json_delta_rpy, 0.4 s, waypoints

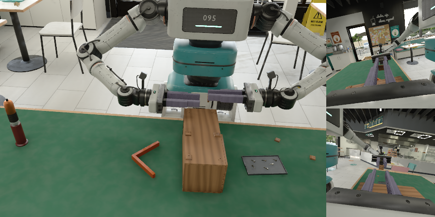R 385 -30 237, 0 100 0, 100 0 0, 34. L 385 20 263, 0 -100 -2, -100 0 -4, 20. Base. Camera 1275 -68 813, -82 -8 -57, -10 99 1

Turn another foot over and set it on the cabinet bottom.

{"right": {"position": {"x": 0.6, "y": -70.9, "z": 8.4}, "rotation": {"roll": 0.1, "pitch": 0.0, "yaw": 0.0}}, "left": {"position": {"x": -6.7, "y": 18.6, "z": -8.0}, "rotation": {"roll": 12.9, "pitch": -22.7, "yaw": -6.0}, "grip": 0.08}, "base": {"forward": -0.2, "left": 0.0, "turn_left": 0.0}}
